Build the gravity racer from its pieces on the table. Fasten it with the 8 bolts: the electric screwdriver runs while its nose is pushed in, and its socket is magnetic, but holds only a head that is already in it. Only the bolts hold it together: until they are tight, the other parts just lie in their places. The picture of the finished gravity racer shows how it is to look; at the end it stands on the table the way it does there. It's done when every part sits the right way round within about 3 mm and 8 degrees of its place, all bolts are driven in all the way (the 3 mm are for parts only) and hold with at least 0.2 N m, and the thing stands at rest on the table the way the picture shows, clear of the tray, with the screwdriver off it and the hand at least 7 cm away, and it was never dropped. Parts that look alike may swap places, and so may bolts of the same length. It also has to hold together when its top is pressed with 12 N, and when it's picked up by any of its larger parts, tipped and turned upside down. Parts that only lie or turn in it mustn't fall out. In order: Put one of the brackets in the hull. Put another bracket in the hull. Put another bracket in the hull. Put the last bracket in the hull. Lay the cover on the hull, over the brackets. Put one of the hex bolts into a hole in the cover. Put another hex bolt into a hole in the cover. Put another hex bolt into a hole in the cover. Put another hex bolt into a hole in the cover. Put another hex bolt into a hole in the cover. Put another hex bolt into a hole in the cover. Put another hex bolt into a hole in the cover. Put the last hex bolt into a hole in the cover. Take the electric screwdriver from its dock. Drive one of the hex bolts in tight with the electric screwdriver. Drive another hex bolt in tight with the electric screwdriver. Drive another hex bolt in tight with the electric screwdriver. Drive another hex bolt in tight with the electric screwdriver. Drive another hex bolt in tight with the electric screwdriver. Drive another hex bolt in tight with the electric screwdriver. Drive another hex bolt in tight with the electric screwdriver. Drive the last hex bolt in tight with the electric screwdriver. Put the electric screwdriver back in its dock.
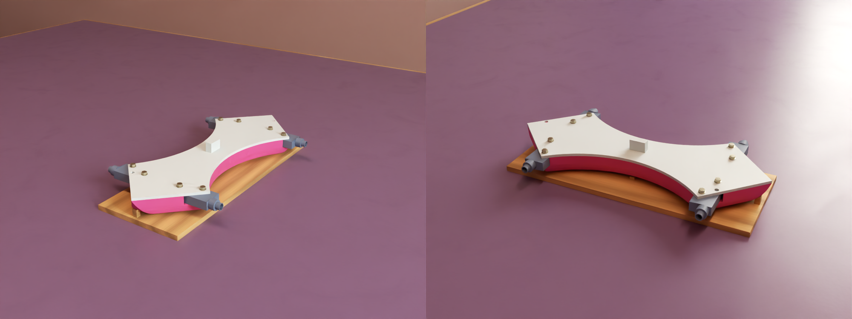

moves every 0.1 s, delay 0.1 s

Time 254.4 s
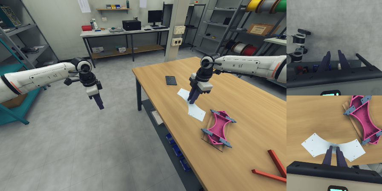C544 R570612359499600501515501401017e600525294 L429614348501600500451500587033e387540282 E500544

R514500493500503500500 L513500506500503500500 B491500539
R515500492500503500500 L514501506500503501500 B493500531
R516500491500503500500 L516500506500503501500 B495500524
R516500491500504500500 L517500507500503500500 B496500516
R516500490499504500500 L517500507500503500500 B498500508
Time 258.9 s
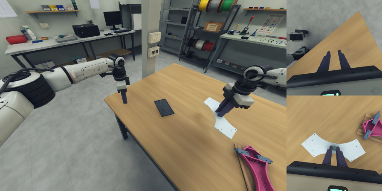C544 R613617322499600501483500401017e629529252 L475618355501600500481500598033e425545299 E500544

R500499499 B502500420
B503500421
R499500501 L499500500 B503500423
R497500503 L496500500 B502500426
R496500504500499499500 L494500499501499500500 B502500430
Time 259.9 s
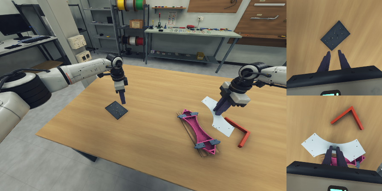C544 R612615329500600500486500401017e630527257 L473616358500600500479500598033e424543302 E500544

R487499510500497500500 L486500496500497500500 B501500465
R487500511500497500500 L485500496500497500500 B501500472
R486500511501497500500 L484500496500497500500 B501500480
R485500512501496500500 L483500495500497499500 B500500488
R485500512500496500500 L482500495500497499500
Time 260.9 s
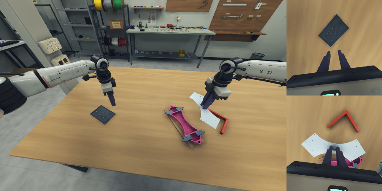C544 R597615345499600500501500400017e622527278 L456616352501600500464500593033e410543292 E500544

hold
hold
hold
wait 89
R500500500500499500500
R498500499500495500500
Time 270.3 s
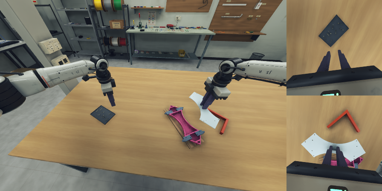C544 R597615345499600500501500400017e622527278 L455617352501600500464500593033e410543292 E500544

R496500498500490500500
R494499497500482500500
R491499495500475500500
R489500494500471500500
R489500495500469500500
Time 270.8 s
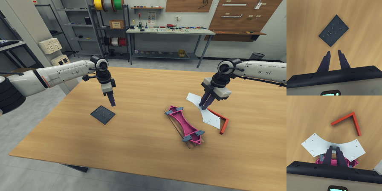C544 R594615344499600500528500404017e622527278 L455617352501600500464500593033e410543292 E500544

R490500495500468500500
R490500494500468500500
R490500494500469501500
R490500494500469501500e499498500
R490500495500469500500
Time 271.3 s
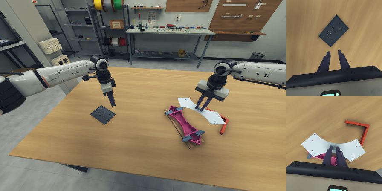C544 R588615340499600500582501442017e623528277 L455617352501600500464500593033e410543292 E500544

R488499495500469500500
R488499495500468500500
R488500495500468500500
R489500495500469500500
R489501494500469500500
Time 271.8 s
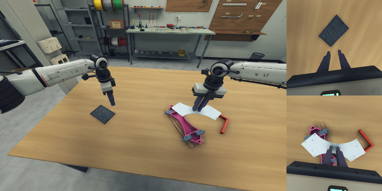C544 R577612337499600499600501493017e616525276 L450614353501600500465500594033e404540294 E500544

R489500495500468500500e499498502
R489499495500468500500
R490500495500469501500
R490502493500469500500
R490501494500469500500
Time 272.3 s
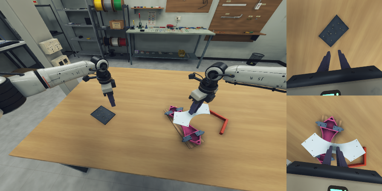C544 R576616335500600499585501553017e622529279 L455618352501600500464501593033e410543292 E500544

R490501494500468500500
R490501494500468500500e497498503
R490502494499469500500
R490504495499469500500
R490506495500468500500
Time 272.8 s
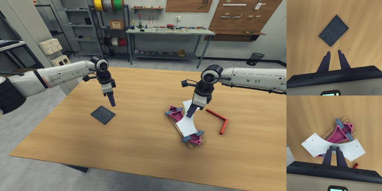C544 R571617332501600499539501592017e621529280 L455618352501600500464500593033e410543292 E500544

R492507496500468500500
R494509497500469500500
R495511498500472501500
R497513498500475500500
R499512500500483500500
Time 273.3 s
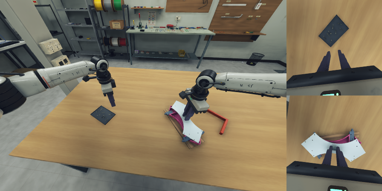C544 R566622329501600499476501597017e619533281 L455618352501600500464500593033e410543292 E500544

R500510500500490500500
R500505500e499499501
R500502500
R500500500500500500500
hold
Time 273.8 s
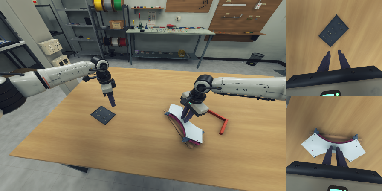C544 R566627329501600500463501593017e619534282 L455618352501600500464500593033e410543292 E500544

hold
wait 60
R500501500
R500503501
R501506501
R501508501
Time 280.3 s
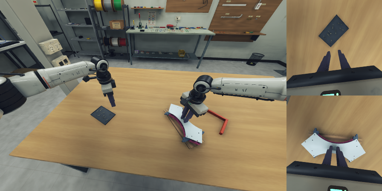C544 R566627330501600499463501593017e618534282 L455618352501600500464500593033e410543292 E500544

R500509501
R500507500
R501503500
hold
R500500500
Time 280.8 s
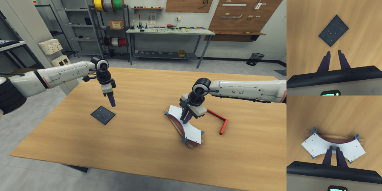C544 R566631330501600500463501593017e618536283 L455618352501600500464500593033e410543292 E500544

hold
hold
hold
R499500499
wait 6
R500501500
R499503500
hold
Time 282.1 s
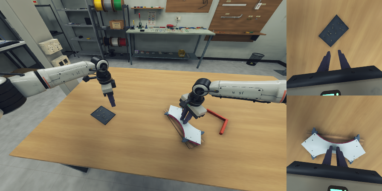C544 R566631330501600500463501593017e618536283 L455618352501600500464500593033e410543292 E500544

hold
hold
R500500500501500501500
hold
hold
hold
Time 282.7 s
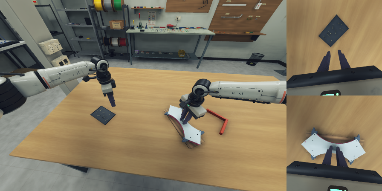C544 R566632329500600500463500593017e618536283 L455618352501600500464500593033e410543292 E500544

R500500500500500500515
R500500500500500500512
hold
hold
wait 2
R500498500
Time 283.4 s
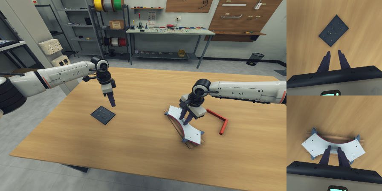C544 R566632329500600500462500593029e618536283 L455618352501600500464500593033e410543292 E500544

R500495500
R501491500
R501487500
R500487500
R499490500
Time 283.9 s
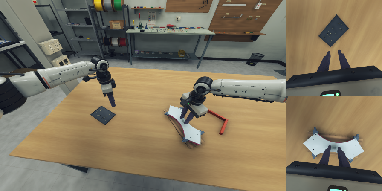C544 R566628329500600500463500593029e619534282 L455618352501600500464500593033e410543292 E500544

R500494499
hold
hold
hold
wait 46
R500503500
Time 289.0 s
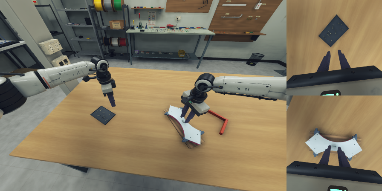C544 R566625329500600500462500593029e619533281 L455618352501600500464500593033e410543292 E500544

R500506501
R500510501
R500514500
R500513500
R499509500
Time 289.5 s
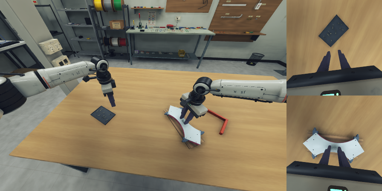C544 R566630329501600500462501593029e619535282 L455618352501600500464500593033e410543292 E500544

R499505500
hold
hold
R500500500500500500480
hold
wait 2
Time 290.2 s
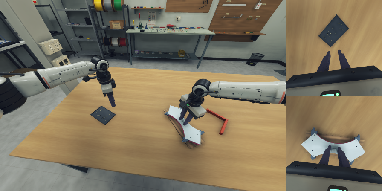C544 R566632330501600500463500593025e618537283 L455618352501600500464500593033e410543292 E500544

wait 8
R501499500
R501498500
R501496501
R500495501
R500495500
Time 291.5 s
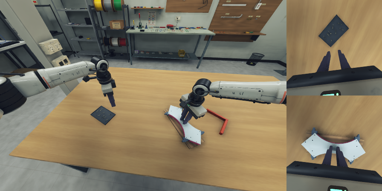C544 R566631330500600500462500593017e618536282 L455618352501600500464500593033e410543292 E500544

R500497500
R500498500
hold
hold
hold
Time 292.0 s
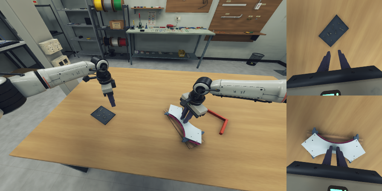C544 R566629330501600500463500593017e619536282 L455618352501600500464500593033e410543292 E500544

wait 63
R500501500
R500504499
R500505499500501500500
hold
hold
hold
hold
hold
R500501500
R500502500
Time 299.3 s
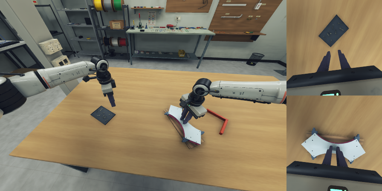C544 R566631330500600500463500593017e618536282 L455618352501600500464500593033e410543292 E500544

hold
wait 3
R500500500500500500515
R500500500500500500512
hold
hold
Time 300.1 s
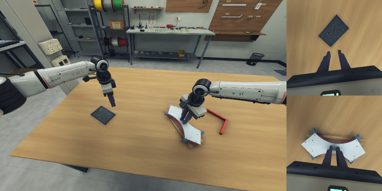C544 R566632330500600500463500593018e618537282 L455618352501600500464500593033e410543292 E500544

hold
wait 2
R500498500
R500495500
R500491500
R500487500
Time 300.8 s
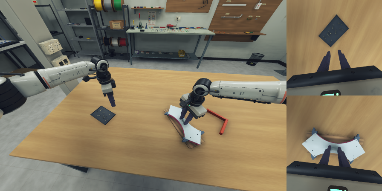C544 R566630330500600500463500593029e619536282 L455618352501600500464500593033e410543292 E500544

R500487500e500491499
R500489500
R500493500
hold
hold
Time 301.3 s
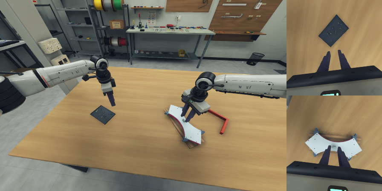C544 R566623330500600500463500593029e619531281 L455616352501600500464500593033e410542292 E500544

hold
hold
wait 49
R499502500
R499506500
R500511500
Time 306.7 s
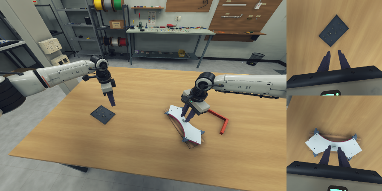C544 R566624330500600500463500593029e619532282 L455617352501600500464500593033e410542292 E500544

R500514499
R500514499
R500510500
R500505500
R500502500
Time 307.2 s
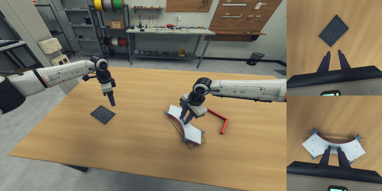C544 R566630329501600500463500593029e618535283 L455617352501600500464500593033e410542292 E500544

hold
R500500500500500500480
hold
hold
hold
hold
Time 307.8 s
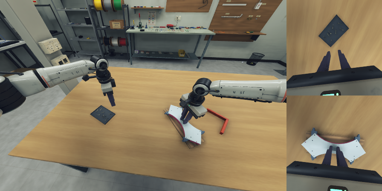C544 R566631329501600500463500593017e618535283 L455617352501600500464500593033e410542292 E500544

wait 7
R500499500
R500497500
R500495500
R500494500
R500495499
R500497499
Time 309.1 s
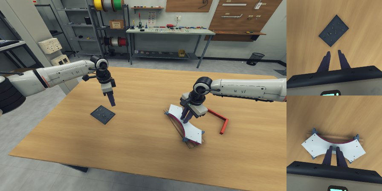C544 R566628329500600500463500593017e619534282 L455617352501600500464500593033e410542292 E500544

hold
R499499500
hold
hold
hold
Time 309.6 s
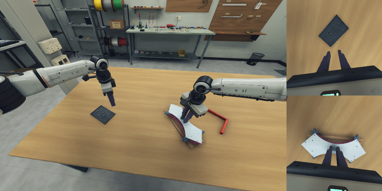C544 R566628329501600500463500593017e618534282 L455617352501600500464500593033e410542292 E500544

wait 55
R501502500
R501505500
R501506500499500500500
R500504500
hold
hold
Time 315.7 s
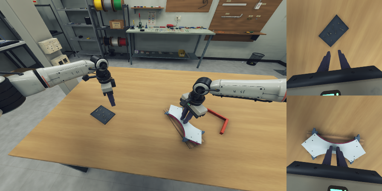C544 R566630329501600499463501593017e618535283 L455617352501600500464500593033e410542292 E500544

hold
hold
R500501500
R501502500
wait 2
R500500500
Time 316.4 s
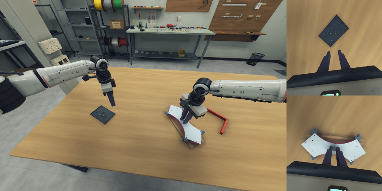C544 R566630329500600499463501593017e618535283 L455617352501600500464500593033e410542292 E500544

hold
R500500500500500500515
R500500500500500500512
hold
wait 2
R500498500
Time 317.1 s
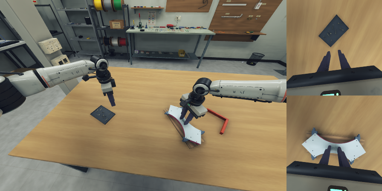C544 R566630329501600499463501593029e618535283 L455617352501600500464500593033e410542292 E500544

R500494500
R500490500
R500486500
R500487500
R499490500
